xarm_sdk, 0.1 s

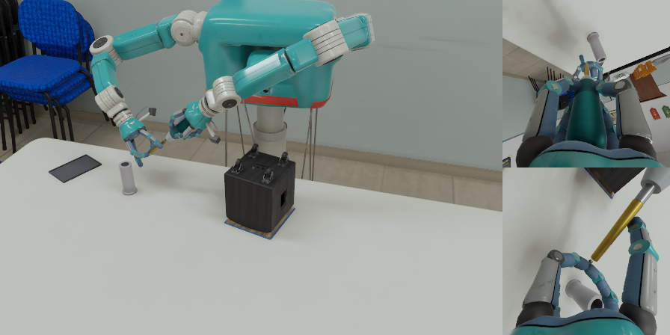R 361 -321 878, 30 64 -71, 90 -43 -1, 0, tips 0 -5 111, 76 0 122, 0 6 111, -75 0 122. L 376 -210 986, -10 -73 -67, 96 11 -26, 26, tips 0 20 122, 20 0 122, 0 -20 122, -21 0 122. Base. Camera 1589 264 1693, -82 -17 -55, -20 98 -1
right.set_servo_cartesian([361.3, -320.8, 878.1, -179.5, -44.8, 64.3])
right.set_gripper_position(0)
right.move_thumb(0.0, -4.8, 111.1)
right.move_index(75.9, 0.0, 121.7)
right.move_middle(0.0, 5.9, 111.1)
right.move_ring(-75.3, 0.0, 121.6)
left.set_servo_cartesian([375.5, -210.2, 985.6, -158.5, 43.7, 112.0])
left.set_gripper_position(176)
left.move_thumb(0.0, 19.8, 121.8)
left.move_index(19.8, 0.0, 122.2)
left.move_middle(0.0, -19.7, 122.3)
left.move_ring(-20.8, 0.0, 121.8)
base.move(0.0, 0.0, 0.0)

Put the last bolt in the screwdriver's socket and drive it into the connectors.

right.set_servo_cartesian([361.0, -321.0, 879.3, -179.5, -44.8, 64.3])
right.move_thumb(0.0, 1.6, 105.4)
right.move_index(76.3, 0.0, 121.4)
right.move_middle(0.0, -5.9, 101.9)
right.move_ring(-75.9, 0.0, 121.9)
left.set_servo_cartesian([375.3, -211.6, 983.8, -158.6, 43.8, 111.9])
left.set_gripper_position(76)
left.move_thumb(0.0, -10.3, 101.7)
left.move_index(-21.8, 3.0, 85.6)
left.move_middle(2.0, 20.3, 89.3)
left.move_ring(19.2, 3.0, 87.8)
base.move(-0.2, -0.1, 0.0)
